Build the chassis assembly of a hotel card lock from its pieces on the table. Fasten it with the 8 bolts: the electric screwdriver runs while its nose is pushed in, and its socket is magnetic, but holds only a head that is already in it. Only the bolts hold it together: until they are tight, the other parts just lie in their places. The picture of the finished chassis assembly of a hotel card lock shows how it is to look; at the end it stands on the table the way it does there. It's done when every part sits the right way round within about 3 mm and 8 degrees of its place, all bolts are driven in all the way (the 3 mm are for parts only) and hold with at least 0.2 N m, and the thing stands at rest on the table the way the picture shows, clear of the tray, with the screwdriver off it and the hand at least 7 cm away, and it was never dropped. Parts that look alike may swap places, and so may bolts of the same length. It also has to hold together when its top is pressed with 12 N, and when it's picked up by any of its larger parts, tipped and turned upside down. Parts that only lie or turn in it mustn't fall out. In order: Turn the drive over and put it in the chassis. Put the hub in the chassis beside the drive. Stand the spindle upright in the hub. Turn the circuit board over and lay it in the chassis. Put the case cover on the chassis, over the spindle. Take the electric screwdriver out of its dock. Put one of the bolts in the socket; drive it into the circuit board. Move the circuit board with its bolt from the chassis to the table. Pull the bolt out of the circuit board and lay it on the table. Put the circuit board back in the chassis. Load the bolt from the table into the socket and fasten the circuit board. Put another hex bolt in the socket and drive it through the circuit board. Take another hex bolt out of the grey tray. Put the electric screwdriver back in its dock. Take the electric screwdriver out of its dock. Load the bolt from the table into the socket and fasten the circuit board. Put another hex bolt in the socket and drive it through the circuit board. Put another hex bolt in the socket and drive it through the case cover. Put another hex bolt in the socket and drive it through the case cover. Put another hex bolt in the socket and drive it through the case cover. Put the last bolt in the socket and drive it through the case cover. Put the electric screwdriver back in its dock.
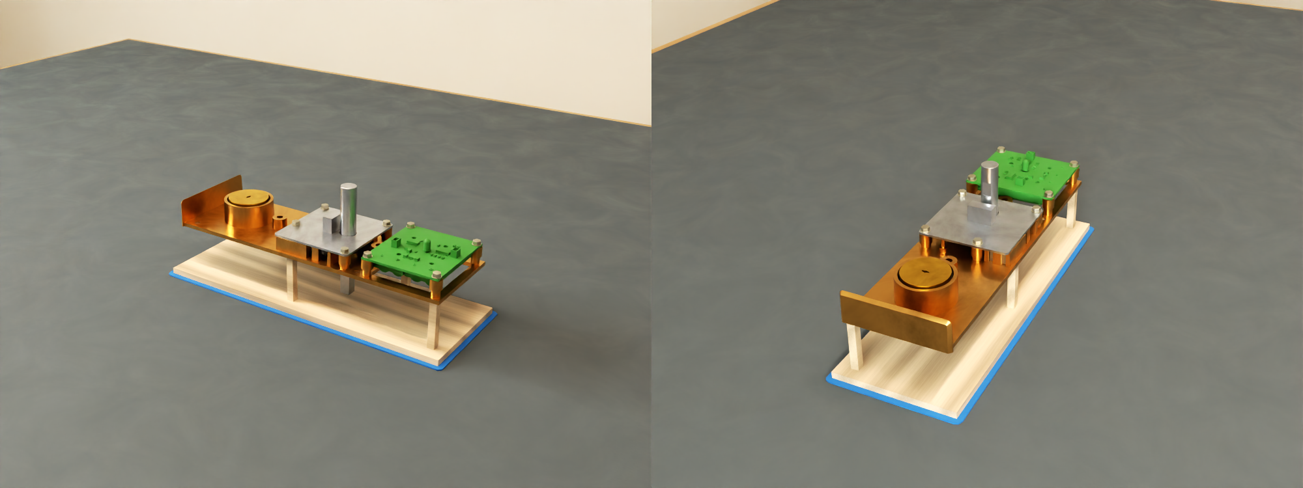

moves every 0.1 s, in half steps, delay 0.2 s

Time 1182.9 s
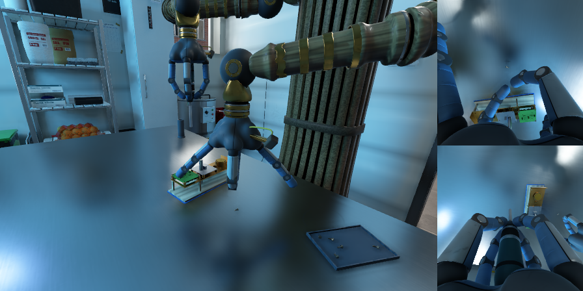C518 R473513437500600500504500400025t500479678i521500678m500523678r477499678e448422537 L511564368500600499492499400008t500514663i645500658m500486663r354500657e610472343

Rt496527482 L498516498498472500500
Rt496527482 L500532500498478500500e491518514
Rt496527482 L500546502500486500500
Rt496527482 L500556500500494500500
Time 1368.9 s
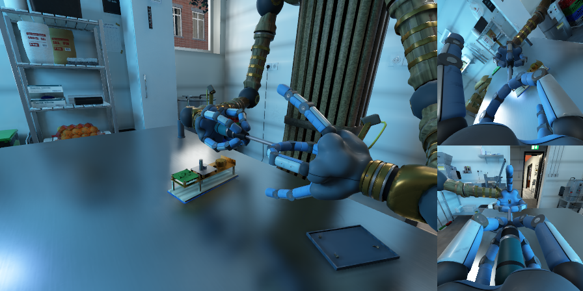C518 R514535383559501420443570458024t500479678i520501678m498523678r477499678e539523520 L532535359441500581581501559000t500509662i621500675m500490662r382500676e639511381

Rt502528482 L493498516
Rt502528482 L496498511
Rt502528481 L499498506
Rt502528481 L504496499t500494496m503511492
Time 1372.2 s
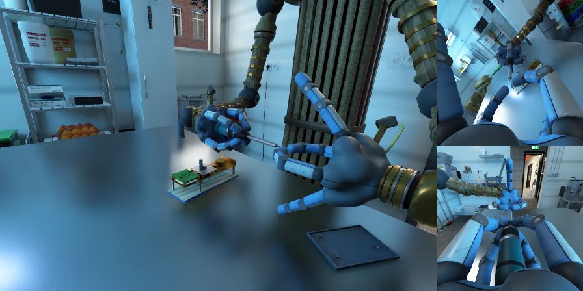C518 R515535383560501420443570458024t500479678i520501678m498523678r477499678e539523520 L536535353441500581581501559014t500517663i646500658m500483663r354500658e640508377

Rt503528481
Rt503528481
Rt503528481m501461471
Rt503528481
Rt503528481
Rt503528481
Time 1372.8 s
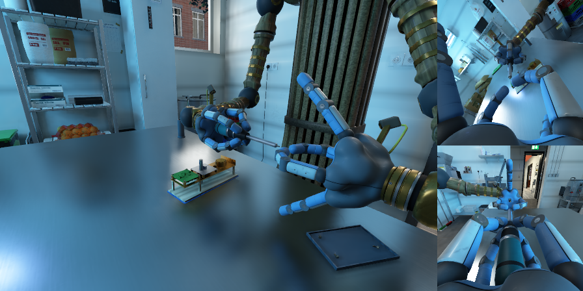C518 R515535383560501420443570458024t500479678i520501678m498523678r477499678e539523520 L537535353441500581581501559014t500517663i646500658m500483663r354500658e640508377

Rt503528481
Rt503528481
Rt503528481
Rt503528481
Rt503528481
Rt503528481
Rt503528481
Rt503528481
Rt503528481
Rt503528481
Rt503528481
Rt503528481
Rt503528481
Rt503528481m502461471
Rt503528481
Rt503528481
Rt503528481
Rt503528481
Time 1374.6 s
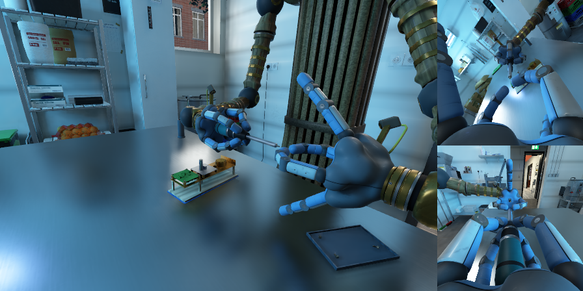C518 R515535383560501420443570458024t500479678i520501678m498523678r477499678e539523520 L537535353441500581581501559014t500517663i646500658m500483663r354500658e640508377

Rt503528481
Rt503528481
Rt503528481
Rt503528481
Rt503528481
Rt503528481
Rt503528481
Rt503528481
Rt503528481
Rt503528481
Rt503528481
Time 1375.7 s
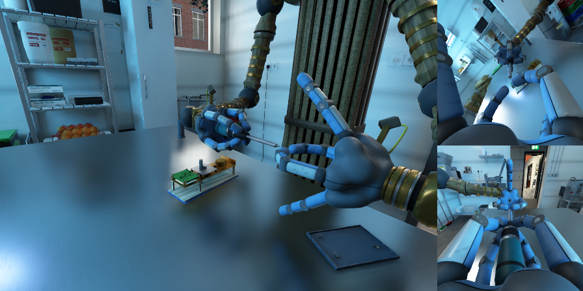C518 R515535383560501420443570458024t500479678i520501678m498523678r477499678e539523520 L537535353441500581581501559014t500517663i646500658m500483663r354500658e640508377

Rt503528481
Rt503528481
Rt503528481
Rt503528481
Rt503528481
Rt503528481
Rt503528481
Rt503528481
Rt503528481
Rt503528481
Rt503528481
Rt503528481
Rt503528481
Rt503528481
Rt503528481
Rt503528481
Rt503528481
Rt503528481
Rt503528481
Rt503528481
Rt503528481
Rt503528481
Rt503528481
Rt503528481
Rt503528481
Rt503528481
Rt503528481
Rt503528481
Rt503528481
Rt503528481
Rt503528481
Rt503528481
Rt503528481
Rt503528481
Rt503528481
Rt503528481
Rt503528481
Rt503528481
Rt503528481
Rt503528481
Rt503528481
Rt503528481
Rt503528481
Rt503528481
Rt503528481
Rt503528481
Rt503528481
Rt503528481
Rt503528481
Rt503528481
Rt503528481
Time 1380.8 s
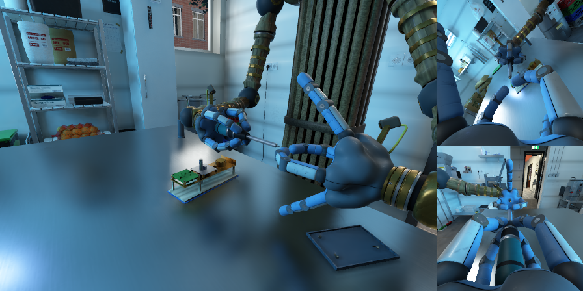C518 R515535383560501420443570458024t500479678i520501678m498523678r477499678e539523520 L537535353441500581581501559014t500517663i646500658m500483663r354500658e640508377

Rt503528481
Rt503528481
Rt503528481
Rt503528481
Rt503528481
Rt503528481
Rt503528481i460499469
Rt503528481r538502472
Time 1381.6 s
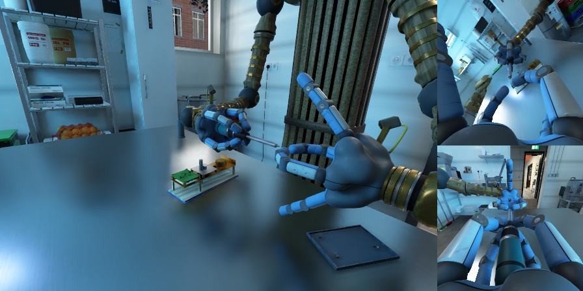C518 R515535383560501420443570458024t500479678i520501678m499523678r477499678e539523520 L537535353441500581581501559014t500517663i646500658m500483663r354500658e640508377

Rt503528481
Rt503528481
R499498504t503528481 L503498504500500498500t500499499m500502499
R498496509t503528481m501461471 L503500504501500494500t500495497i497500503m500507495r503500503
R494496511501498504500t503528481 L505502503500498488500t500491493i493500506m500513490r507500506
R489494514504498509500t503527481 L507504503500498480500t500489492m500517487r507500506
R483492518505496515500t503527481 L511506502501498473500t500493495i492500506m500511492r508500506
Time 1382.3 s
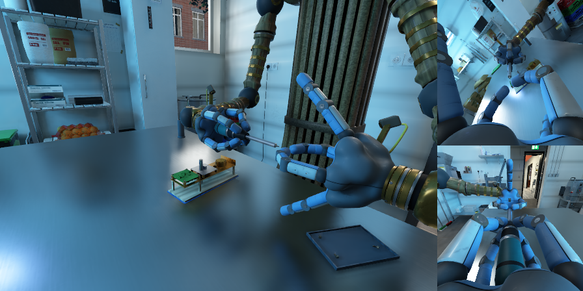C518 R514535384560501420443570458024t500479678i520501678m498523678r477499678e539523520 L537535353441502581581498559007t500514661i645500659m500487660r355500659e641508377

R479492518509494523500t503528481 L511508502502496467500t500496499i492500506m500506498r508500506
R475490517512494528500t503527482 L510508498501496463500t500505505i507500494m500492507r492500493
R474488515512492532500t503527482 L510510500501496463500t500505505i510500492e520490488
R476488515513490534500t503527481r538501472 L512510500501494463500m500493505
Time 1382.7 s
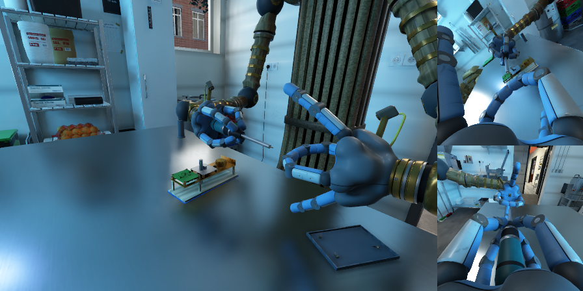C518 R510534387561513422435564459024t500479678i520501678m498523678r477499678e536522520 L539538352440514579576479561000t500509659i635500666m500494657r365500666e645508378

R476488515513490534500t503527481 L512508500499492464500
R476488515513492534500t503527482 L512508500499492464500r499500499
R476488515513492536500t503527482 L512508500501490465500
R476486515513490536500t503527482 L511510502499488465500
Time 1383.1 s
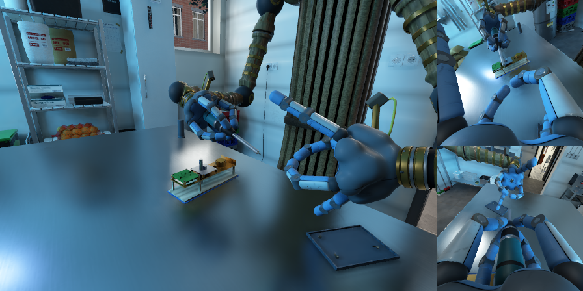C518 R505533390560536429423550460024t500479678i520501678m498523678r477499678e530520519 L541541351443531576564459565008t500514663i646500658m500486662r354500657e650507377

R478488514513490534500t503527482 L510510500499488465500
R478488514513492534500t503527482 L510510500499488465500e516490489
R478488514513490534500t503527482 L512510500499486465500
R478488514514488532500t503527482 L513510502497484466500
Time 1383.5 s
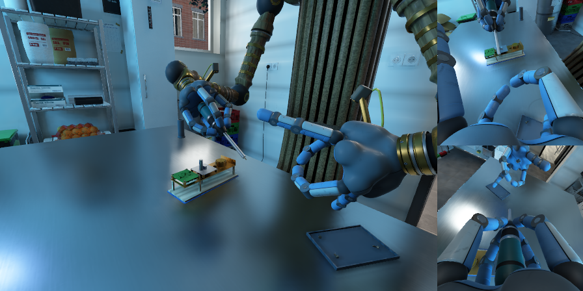C518 R499532393552558437415532459024t500479678i520501678m498523678r477499678e524518518 L543544351447545571545443569008t500514663i646500658m500486663r354500657e654506377

R478488514516486529500t503527482 L511510502498482468500
R476490515516484529500t503527482 L511510502498482468500
R478490512518482527500t503527482e442468483 L510510500496482468500
R478488512519480527500t503527482 L510508500496480468500
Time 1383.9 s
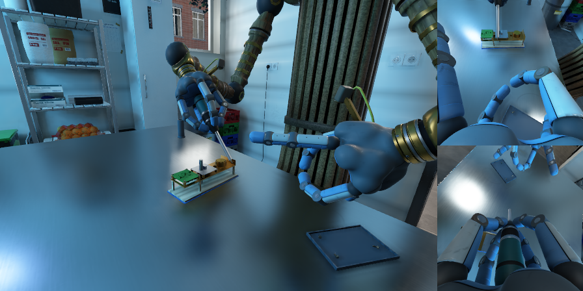C518 R494531396541575449413515453024t500479678i520501678m498523678r477499678e515515515 L546548350451559564519436574008t500514663i646500658m500486663r354500657e657506378

R476488515521480526500t503527482 L510506500496480470500
R478490514521480524500t503527482 L511504502496480470500
R478490512519478525500t503527482 L511502502494478471500e509494492
R478488512519478525500t503527482 L511502502495476473500
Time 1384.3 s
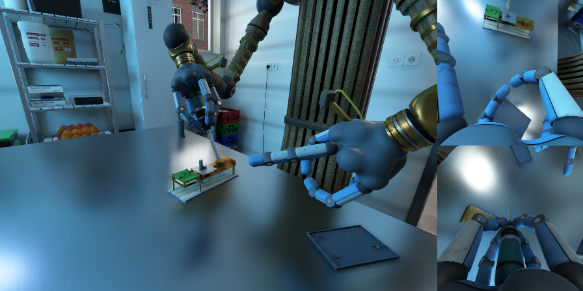C518 R488530399531589466419506442024t500479678i520501678m498523678r477499678e503508511 L548551349458572556492436576008t500514663i646500658m500486663r354500657e659505378

R480488512519480525500t503527482e443456481 L511500502495476473500
R480490512519480525500t503527482e429444491 L511500502493476473500
R478490514519480525500t503527482e422434495 L509500502493476475500
R480494514519482523500t503527482e429434493 L509500502491474475500
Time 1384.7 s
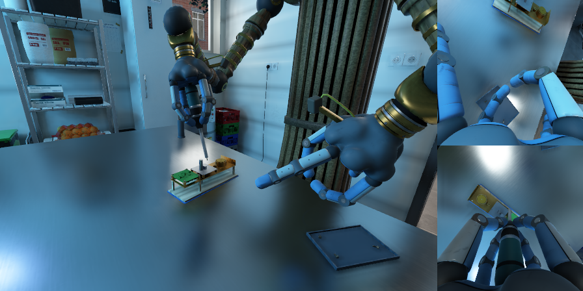C518 R483528401517597484429501430024t500479678i520501678m498523678r477499678e491498507 L551552348466582545464444575008t500514663i646500658m500486663r354500657e661504377

R484502511516486519500t503527482e444444493 L511500502491474475500
R489510508511490512500t503527482e460458495 L513500502491472477500
R495516507505494507500t503527482e475472499 L510500500490472478500
R497516507503496504500t503527482e484482501 L511502502488472478500
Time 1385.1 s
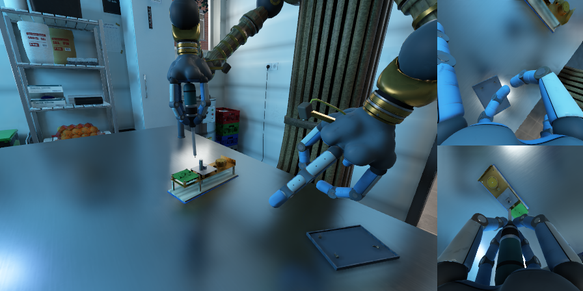C518 R479529404502600498438500422024t500479678i520501678m498523678r477499678e479487506 L553553348474590534440457568008t500514663i646500658m500486663r354500657e661505378

R499512504t503527482e488486502 L511508502488472480500
R498506502t503527482 L509514502488472480500
R501500504t503527482 L511522502488472480500
Rt503527482 L509528502486470482500
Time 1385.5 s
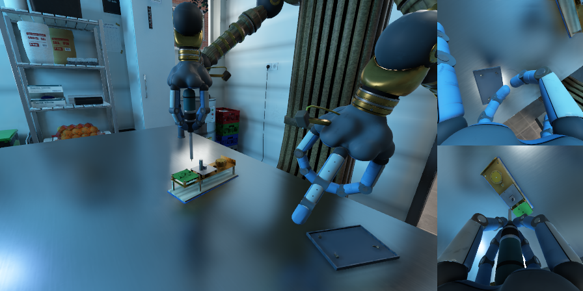C518 R478533404500600500440500420024t500479678i520501678m498523678r477499678e477484507 L556554347482596521421473555008t500514663i646500658m500486663r354500657e659506379

Rt503527482 L508530500484470483500
Rt503527482 L509532502485472485500e487510509
Rt503527482e493494497 L508538500487476486500
Rt503527482 L506544501490480490500
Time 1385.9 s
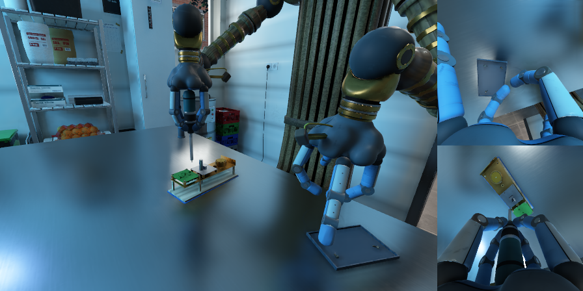C518 R478533404500600500440500420024t500479678i520501678m498523678r477499678e477484507 L558561346492599509408490537008t500514663i646500658m500486663r354500657e657509383

Rt503527482 L504550501493486493500
Rt503527482 L505554503495494495500
Rt503527482 L503550504e495504507
Rt503527482 L501540504498500500500
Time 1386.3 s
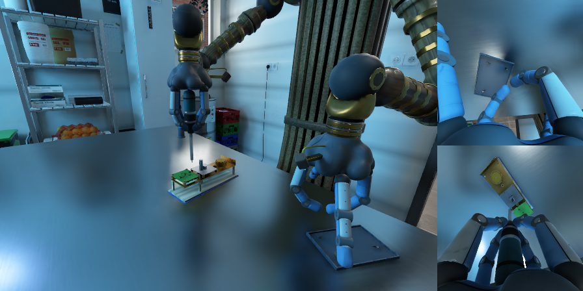C518 R478533404500600500440500420024t500479678i520501678m498523678r477499678e476484507 L560572345499600502403498524008t500514663i646500658m500486663r354500657e655511387

Rt503527482 L502528502
Rt503527482 L501516504
Rt503527482
Rt503527482
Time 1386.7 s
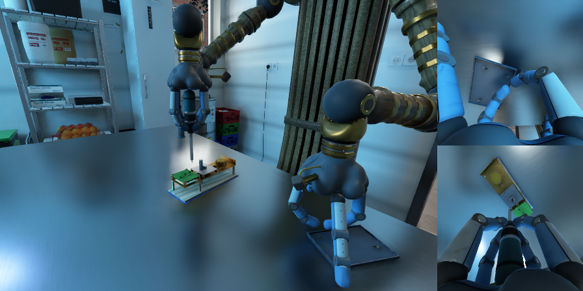C518 R478533404500600500440500420024t500479678i520501678m498523678r477499678e476484508 L560580346499600501403499524008t500514663i646500658m500486663r354500657e655512388

Rt503527482
Rt503527482
Rt503527482
Rt503527482
Rt503527482
Rt503527482
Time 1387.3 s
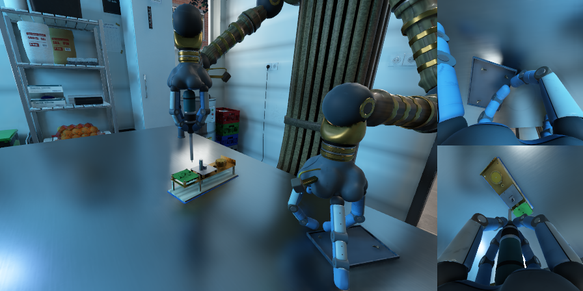C518 R478533404500600500440500420024t500479678i520501678m498523678r477499678e476484508 L560581346499600501403499524008t500514663i646500658m500486663r354500657e655512389

Rt503527482
Rt503527482
Rt503527482
Rt503527482
Rt503527482
Rt503527482
Rt503527482
Rt503527482
Rt503527482
Rt503527482
Rt503527482
Rt503527482
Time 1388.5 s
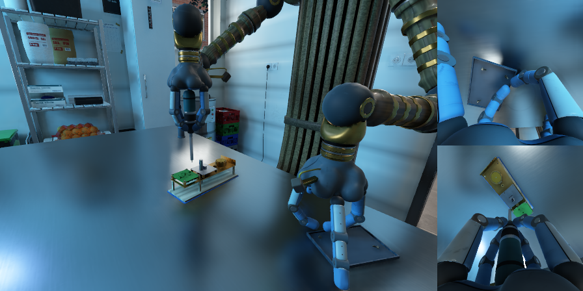C518 R478533404500600500440500420024t500479678i520501678m498523678r477499678e476484508 L560581346499600501403499524008t500514663i646500658m500486663r354500657e655512389

Rt503527482
Rt503527482
Rt503527482
Rt503527482
Rt503527482
Rt503527482
Rt503527482
Rt503527482
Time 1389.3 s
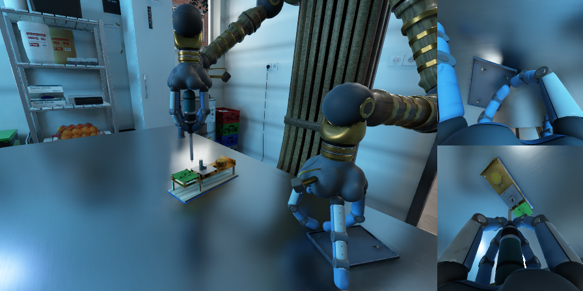C518 R478533404500600500440500420024t500479678i520501678m498523678r477499678e476484508 L560581346499600501403499524008t500514663i646500658m500486663r354500657e655512389

Rt503527482
Rt503527482
Rt503527482
Rt503527482
Rt503527482
Rt503527482
Rt503527482
Rt503527482
Rt503527482
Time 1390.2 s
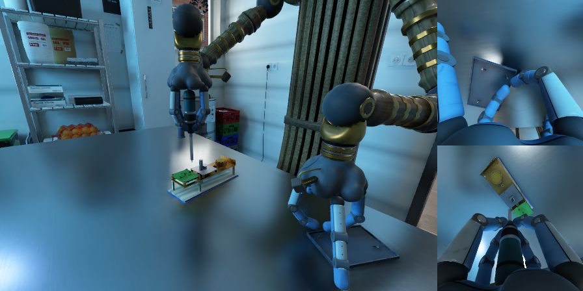C518 R478533404500600500440500420024t500479678i520501678m498523678r477499678e476484508 L560581346499600501403499524008t500514663i646500658m500486663r354500657e655512389

Rt503527482
Rt503527482
Rt503527482
Rt503527482
Rt503527482
Rt503527482
Rt503527482
Rt503527482
Rt503527482
Rt503527482
Rt503527482
Rt503527482
Rt503527482
